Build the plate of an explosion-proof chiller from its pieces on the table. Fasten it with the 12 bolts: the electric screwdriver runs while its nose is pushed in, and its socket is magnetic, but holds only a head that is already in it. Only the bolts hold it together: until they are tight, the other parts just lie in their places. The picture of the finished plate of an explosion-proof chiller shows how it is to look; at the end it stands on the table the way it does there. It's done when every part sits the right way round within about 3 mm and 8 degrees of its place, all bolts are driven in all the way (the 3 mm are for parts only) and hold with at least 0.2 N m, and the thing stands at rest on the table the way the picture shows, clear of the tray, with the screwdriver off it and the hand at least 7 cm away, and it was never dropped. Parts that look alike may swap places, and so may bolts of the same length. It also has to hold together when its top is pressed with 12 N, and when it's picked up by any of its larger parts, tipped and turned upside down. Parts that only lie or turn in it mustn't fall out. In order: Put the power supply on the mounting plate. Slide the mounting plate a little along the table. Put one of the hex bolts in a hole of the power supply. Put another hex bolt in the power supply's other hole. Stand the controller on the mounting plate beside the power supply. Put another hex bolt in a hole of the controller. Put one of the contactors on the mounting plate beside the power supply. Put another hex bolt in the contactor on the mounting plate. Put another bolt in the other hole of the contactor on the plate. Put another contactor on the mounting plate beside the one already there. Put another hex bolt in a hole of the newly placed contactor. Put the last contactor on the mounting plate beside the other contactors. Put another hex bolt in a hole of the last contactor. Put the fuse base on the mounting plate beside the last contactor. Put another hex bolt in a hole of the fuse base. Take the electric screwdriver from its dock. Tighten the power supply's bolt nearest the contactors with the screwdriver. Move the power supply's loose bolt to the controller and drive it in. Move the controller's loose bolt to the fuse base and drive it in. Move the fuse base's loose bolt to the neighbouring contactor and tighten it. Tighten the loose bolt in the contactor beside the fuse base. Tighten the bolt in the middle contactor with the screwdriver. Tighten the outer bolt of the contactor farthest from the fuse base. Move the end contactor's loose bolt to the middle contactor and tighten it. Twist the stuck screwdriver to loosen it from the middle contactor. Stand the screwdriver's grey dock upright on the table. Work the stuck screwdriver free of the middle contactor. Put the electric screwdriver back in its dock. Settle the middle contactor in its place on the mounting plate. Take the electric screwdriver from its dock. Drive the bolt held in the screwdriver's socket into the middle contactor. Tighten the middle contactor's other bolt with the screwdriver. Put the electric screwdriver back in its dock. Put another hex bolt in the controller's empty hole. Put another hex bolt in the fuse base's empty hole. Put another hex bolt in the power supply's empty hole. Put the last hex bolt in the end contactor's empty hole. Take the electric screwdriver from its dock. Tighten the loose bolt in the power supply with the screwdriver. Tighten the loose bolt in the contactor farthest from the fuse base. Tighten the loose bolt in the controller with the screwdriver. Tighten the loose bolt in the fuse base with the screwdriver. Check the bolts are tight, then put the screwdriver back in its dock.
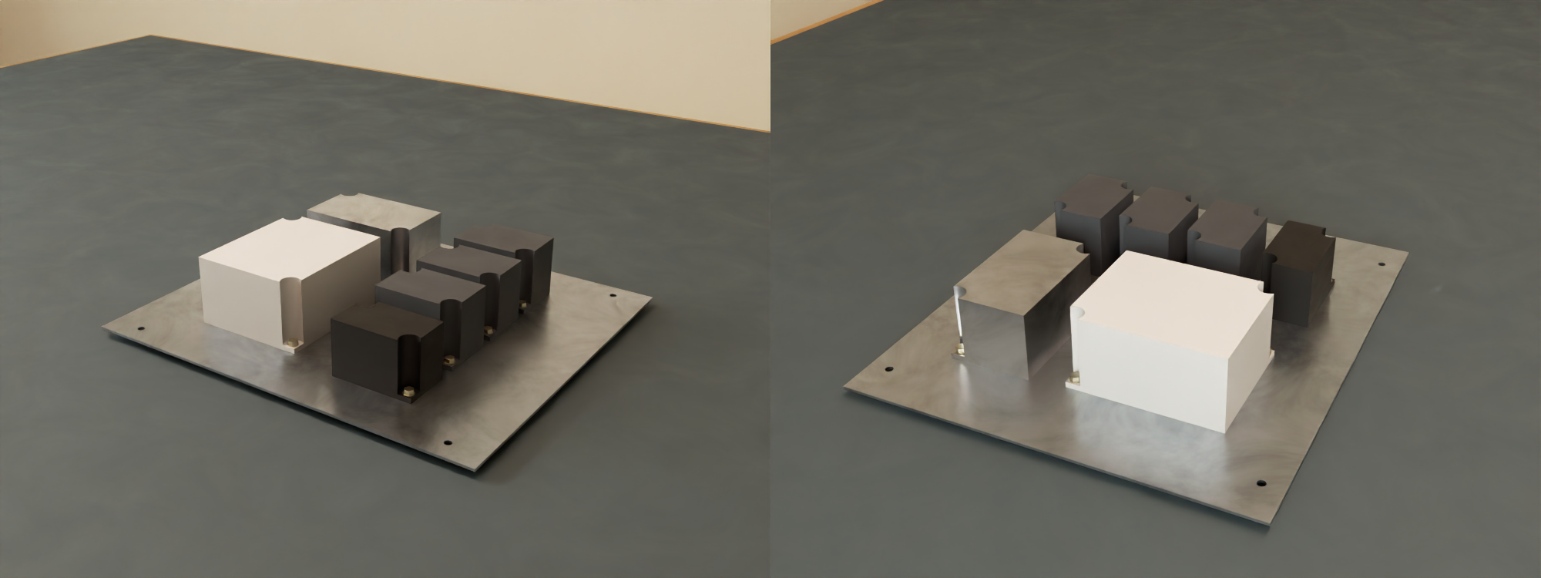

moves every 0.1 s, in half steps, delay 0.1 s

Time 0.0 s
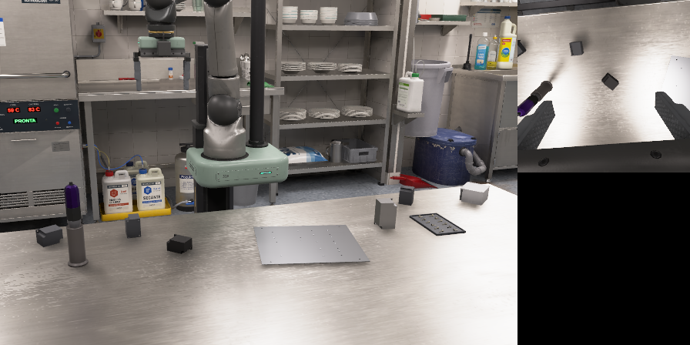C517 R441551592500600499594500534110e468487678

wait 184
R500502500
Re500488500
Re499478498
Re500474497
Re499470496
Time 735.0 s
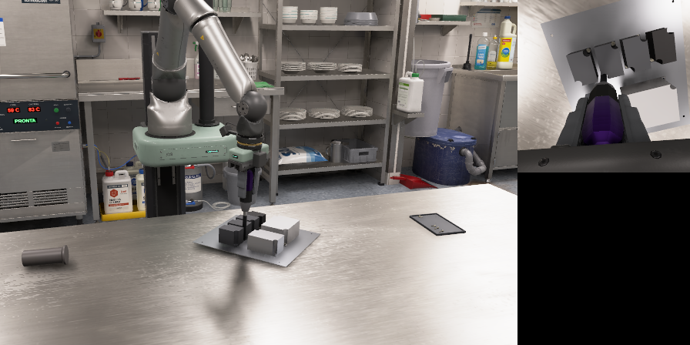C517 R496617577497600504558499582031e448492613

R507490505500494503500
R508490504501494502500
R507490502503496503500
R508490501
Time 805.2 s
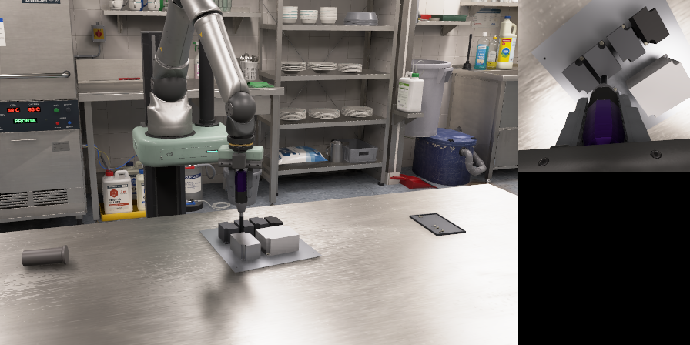C517 R492618576502600501600498501031e452489619

R501494502499388498500e461508478
R501494502499386498500
R501494502499386498500
R503494503499388498500
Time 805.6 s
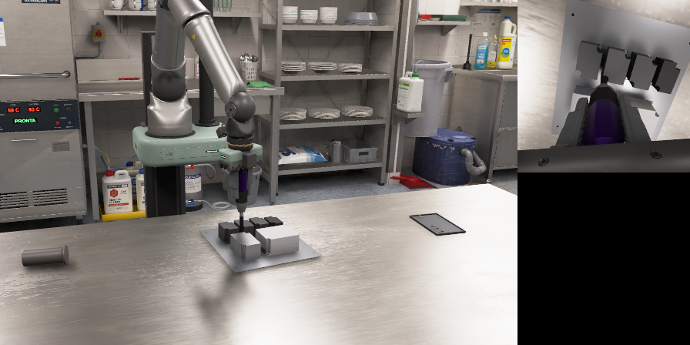C517 R492617578503600502565496576031e444491614

R503494503499388498500
R503494503497386500500
R503494503497386500500
R503494503496388498500e465518480
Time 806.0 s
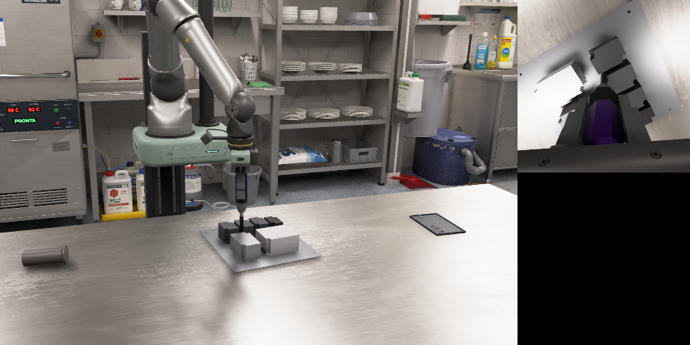C517 R491617579503600504485497599031e436494609

R501494504496388498500
R501494504496388498500
R502494506496388498500
R502494506496386498500
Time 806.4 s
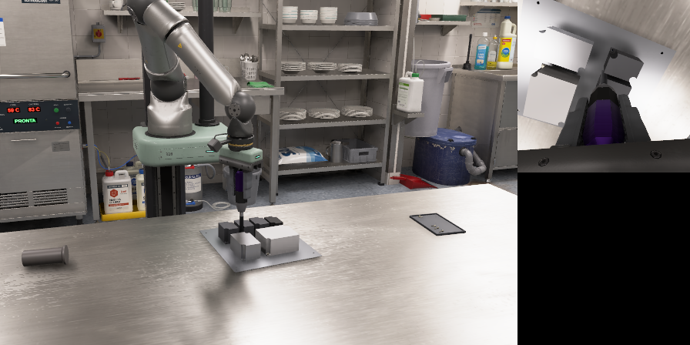C517 R489617579502600504416499554031e427499604

R501494504496408498500
R501494504497454500500e483510496
hold
hold
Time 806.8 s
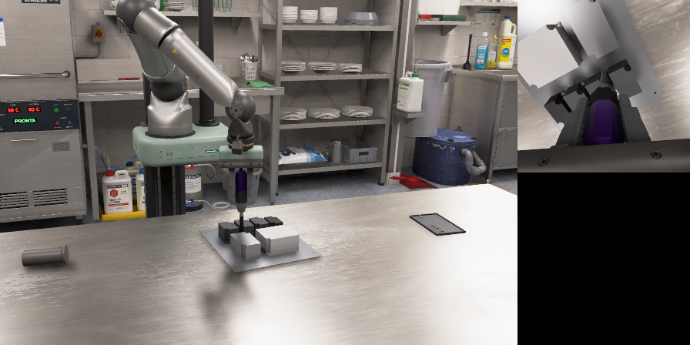C517 R488617578501600504400501494031e421505601

hold
hold
hold
hold
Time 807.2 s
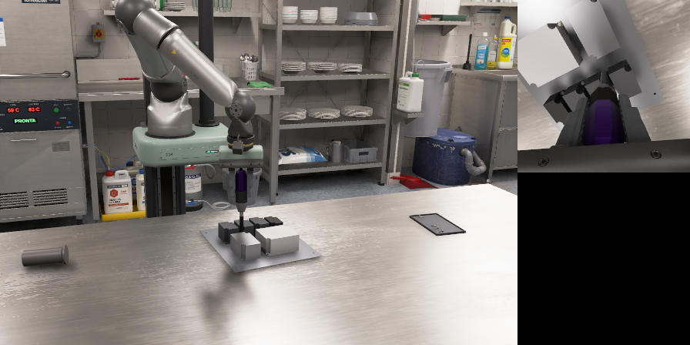C517 R488617578501600504400501494031e421505601

hold
hold
hold
hold
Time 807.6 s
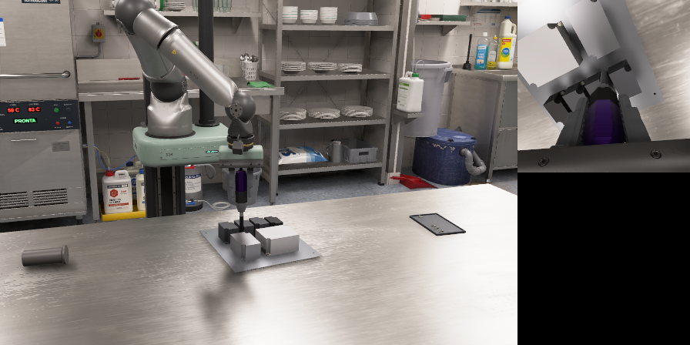C517 R488617578501600504400501494031e421505601

hold
hold
hold
hold
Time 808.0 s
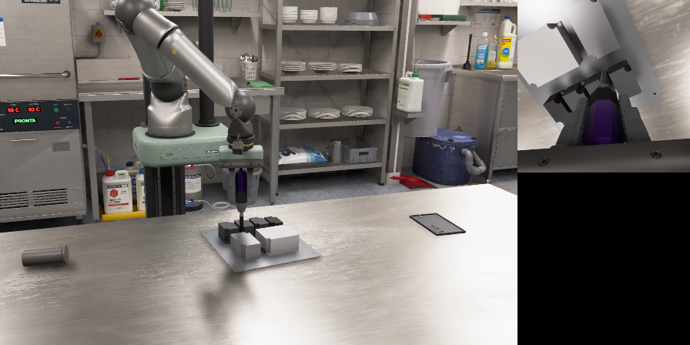C517 R488617578501600504400501494031e421505601

hold
hold
hold
hold
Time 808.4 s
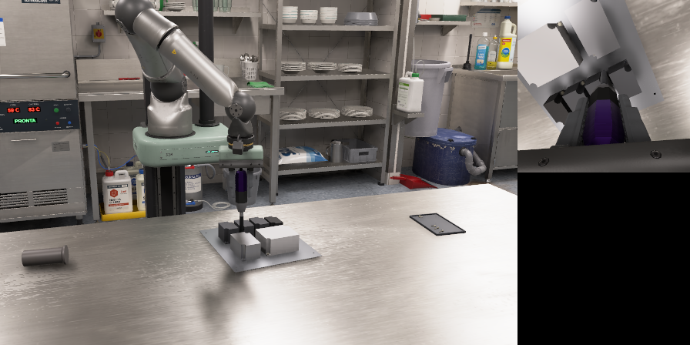C517 R488617578501600504400501494031e421505601

hold
hold
hold
hold
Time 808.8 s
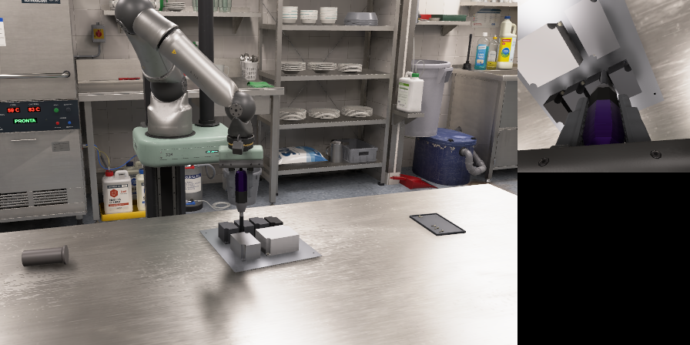C517 R488617578501600504400501494031e421505601

hold
hold
hold
hold
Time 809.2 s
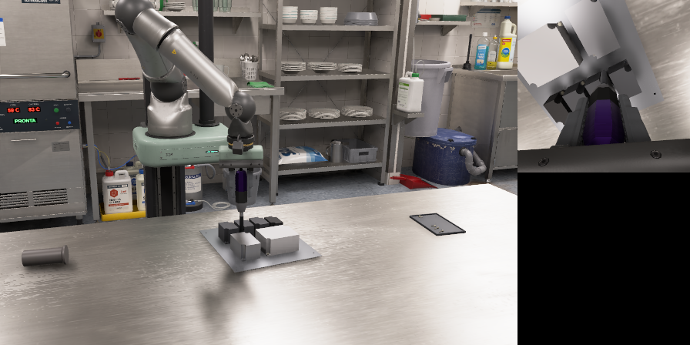C517 R488617578501600504400501494031e421505601

hold
hold
hold
hold
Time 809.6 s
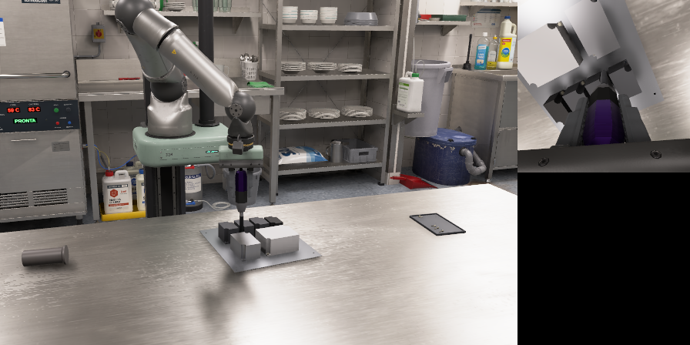C517 R488617578501600504400501494031e421505601

hold
hold
hold
hold
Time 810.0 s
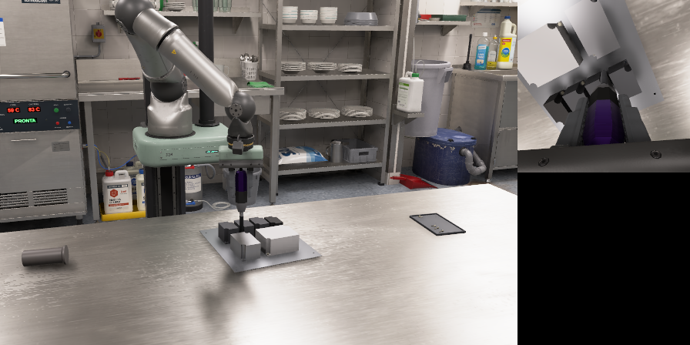C517 R488617578501600504400501494031e421505601

hold
hold
hold
hold
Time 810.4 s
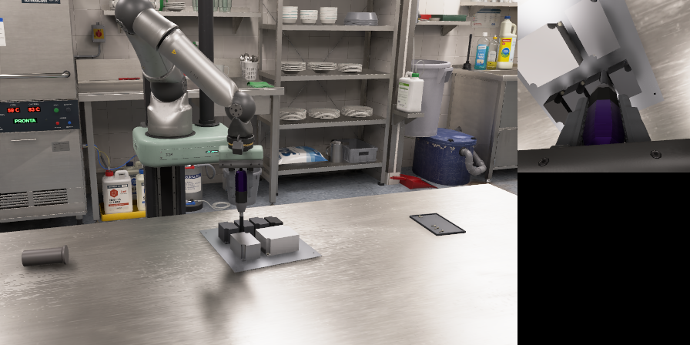C517 R488617578501600504400501494031e421505601

hold
hold
hold
hold
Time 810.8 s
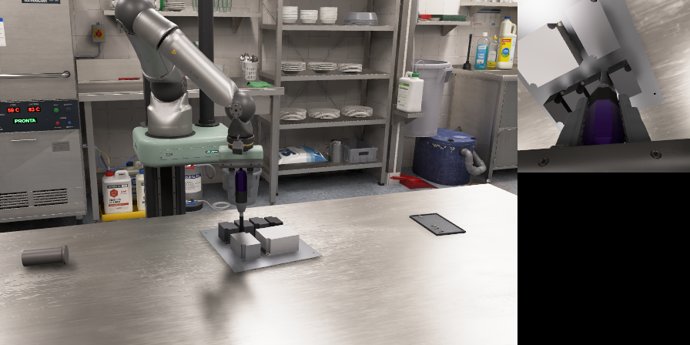C517 R488617578501600504400501494031e421505601

hold
hold
hold
hold
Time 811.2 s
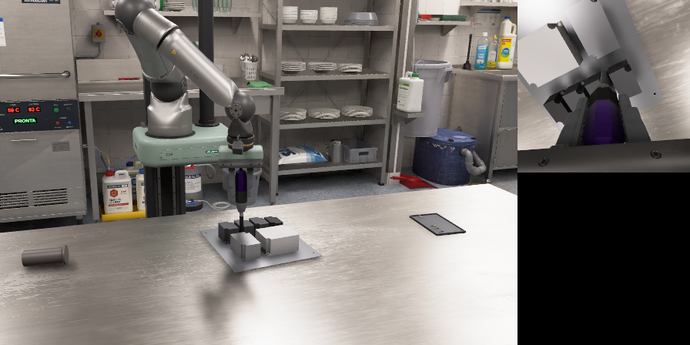C517 R488618578501600504400501494031e421505601

hold
hold
hold
R501496504
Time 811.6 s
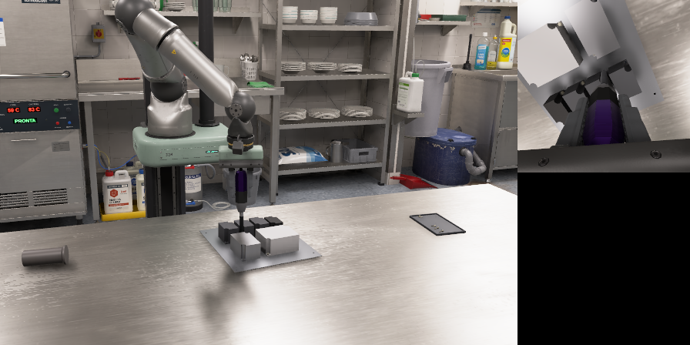C517 R488618578501600504400501494031e421505601

R500498503
R501500502
hold
hold
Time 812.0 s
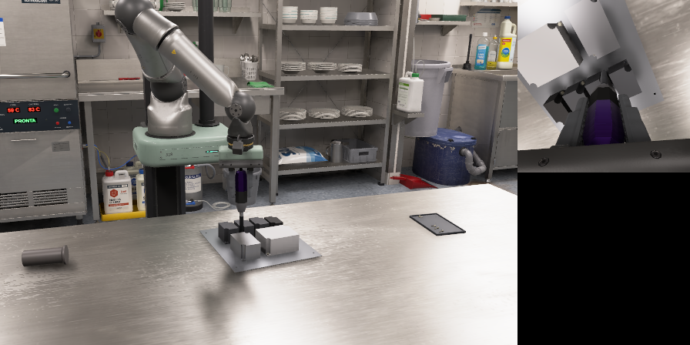C517 R488618578501600504400501494031e421505600

hold
hold
hold
hold
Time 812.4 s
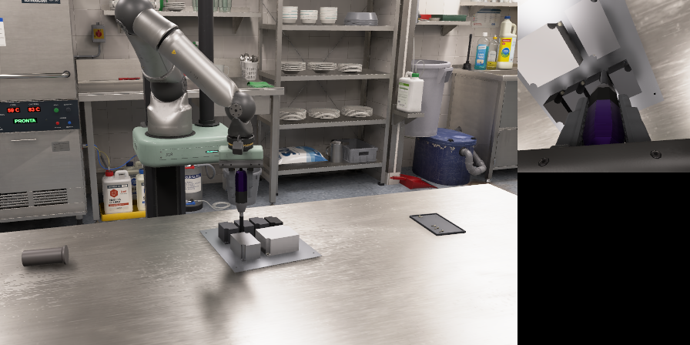C517 R488618578501600504400501494031e421505600

hold
hold
hold
R500500503497500500515
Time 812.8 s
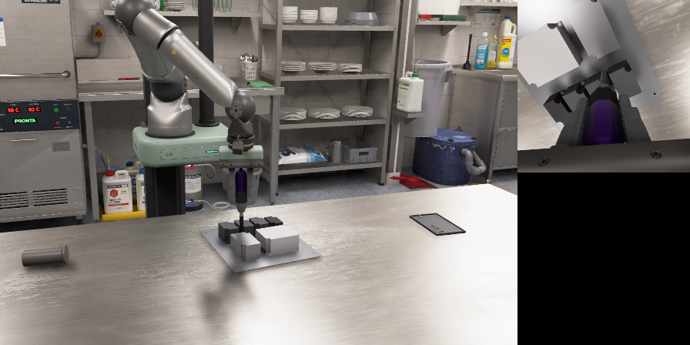C517 R488618578501600504400501494031e421505600

R500500503497500500513
hold
hold
R502500499498524501500
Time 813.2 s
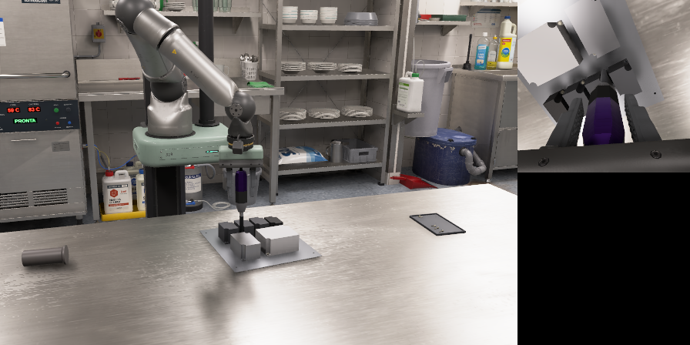C517 R488618578501600504400501494044e422504601

R500500500500570503500
R500500500501602504500
R500498500503610503500
R500498500501610502500
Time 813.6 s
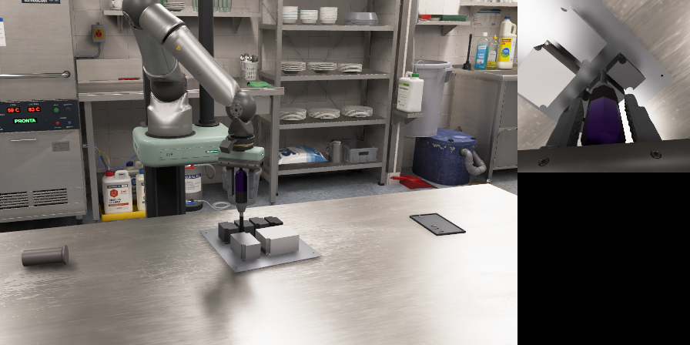C517 R489618579501600503408499539044e427500603

R499498498500610503500e532476520
R500500500501610504500
R500500500503612503500
R500500500503612503500
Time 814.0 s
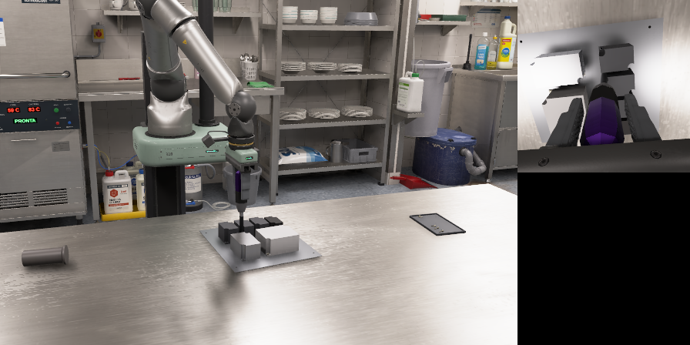C517 R490617579502600503469498595044e434495608

R500500500501610504500
R500500500500610503500
R500500500500610503500
R500500500503610503500
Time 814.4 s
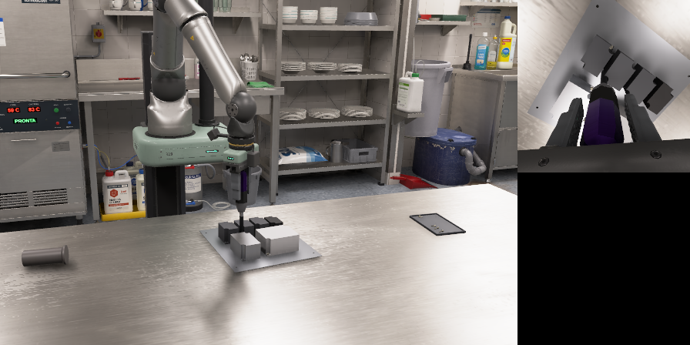C517 R492618579503600502552497585044e443491613

R500500500503610503500
R500498500500610503500e528492518
R500498500500610503500
R500500500503608503500
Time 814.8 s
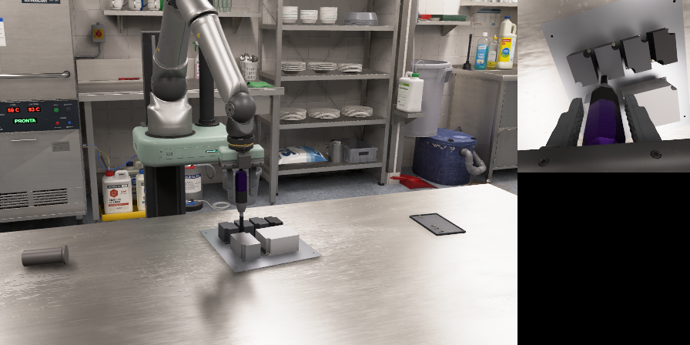C517 R492617577502600501599498516044e451489618

R501500502503608503500
R500500500501610502500
R500500500500610503500
R500500500501610504500
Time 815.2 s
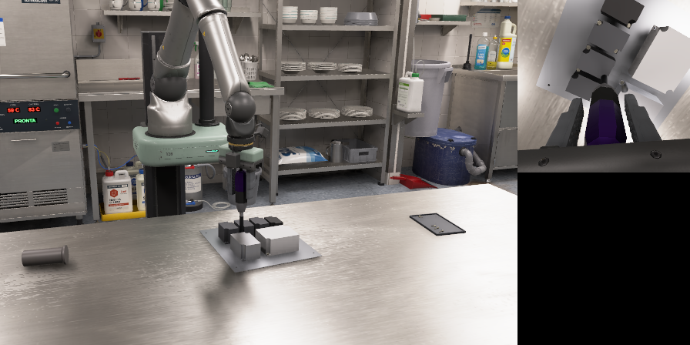C517 R491618575501600501577500437044e458488622

R501500502503610503500
R500500500501584502460
R500500500498538501460
R498500501500510500468
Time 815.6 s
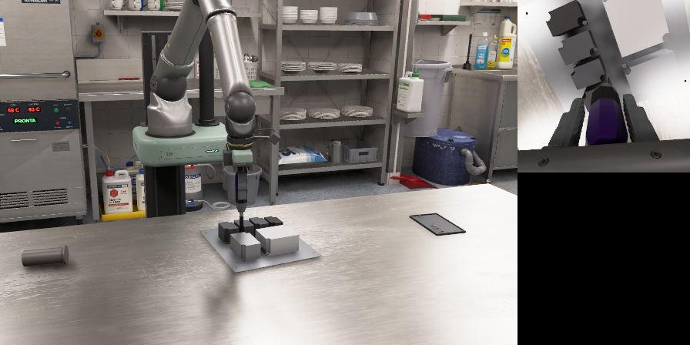C517 R489618575500600502511502401032e465488626

hold
R500500503498498501500
hold
hold
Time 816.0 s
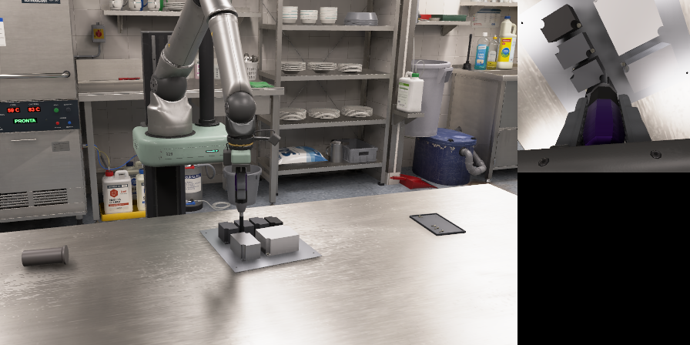C517 R489618575500600502506502400032e466488627

hold
hold
hold
hold
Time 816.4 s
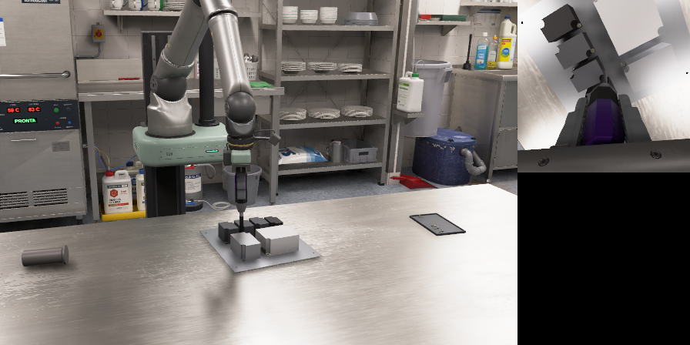C517 R489618575500600502506502400032e466488627

hold
hold
hold
hold
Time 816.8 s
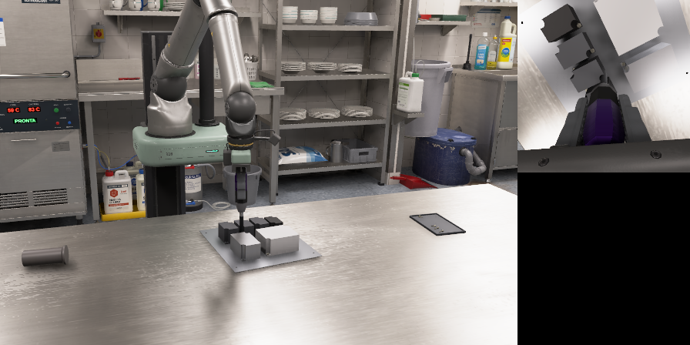C517 R489618575500600502506502400032e466488626

hold
hold
hold
hold
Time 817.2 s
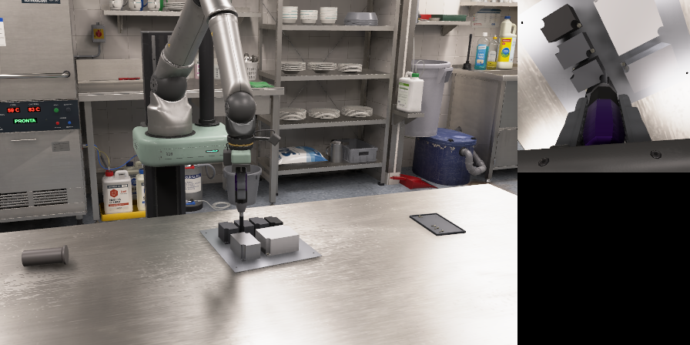C517 R489618575500600502506502400032e466488626

hold
hold
hold
hold
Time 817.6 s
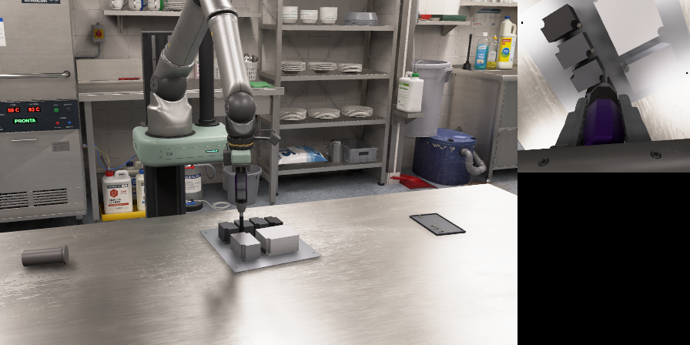C517 R489618575500600502506502400032e466488626

hold
hold
hold
hold
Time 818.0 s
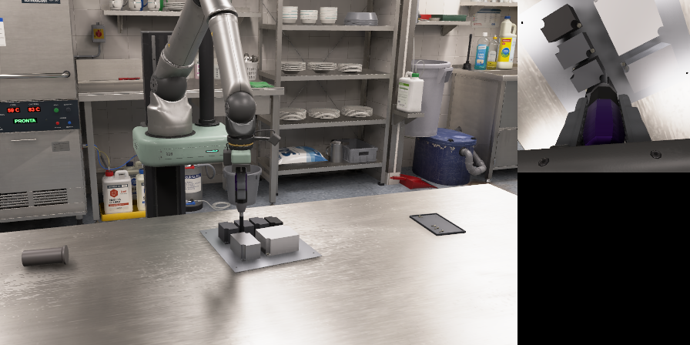C517 R489618575500600502506502400032e466488626

hold
hold
hold
hold
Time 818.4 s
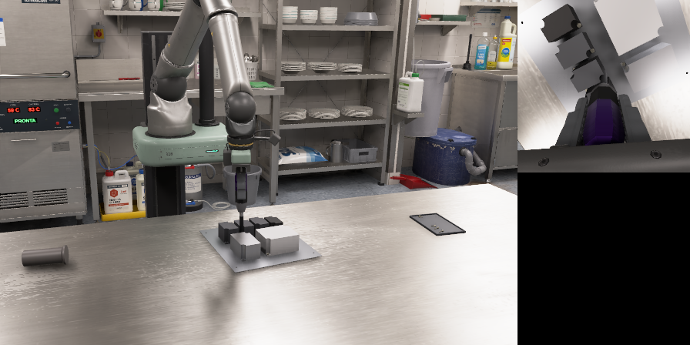C517 R489618575500600502506502400032e466488627

hold
hold
hold
hold
